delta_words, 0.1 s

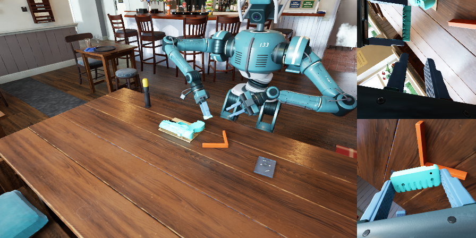R 133 529 935, 32 79 -52, -4 56 83, 69. L 241 495 893, -90 43 -7, 38 70 -60, 26. Base. Camera 1443, -1 51 86, 100 3 0

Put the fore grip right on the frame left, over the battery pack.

R left 31 down 9 away 21 tipaway 3 ccw 7 tipleft 7 close 10 L right 1 B500500500
